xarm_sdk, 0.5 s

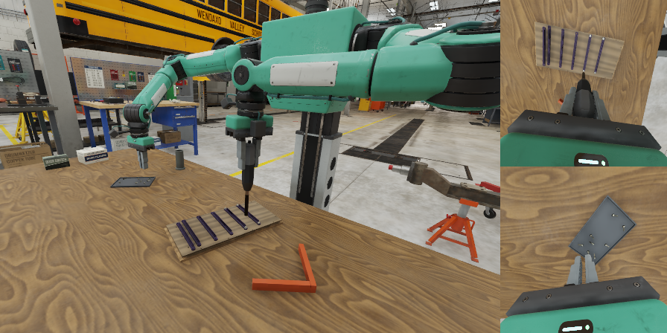R 490 -470 841, -1 2 -100, 11 -99 -2, 7. L 464 59 974, 0 0 -100, -96 28 0, 30. Base. Camera 887 406 1155, -74 -59 -33, -64 77 4
right.set_servo_cartesian([489.6, -470.4, 841.1, -178.9, 0.2, 6.4])
right.set_gripper_position(57)
left.set_servo_cartesian([463.7, 59.4, 974.0, -179.7, 0.0, -106.3])
left.set_gripper_position(231)
base.move(0.0, 0.0, 0.0)

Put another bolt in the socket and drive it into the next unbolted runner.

right.set_servo_cartesian([485.8, -479.4, 841.8, -178.9, -0.3, 56.3])
right.set_gripper_position(67)
left.set_servo_cartesian([464.2, 59.5, 975.8, -179.7, 0.0, -106.3])
left.set_gripper_position(153)
base.move(0.0, 0.1, 0.0)
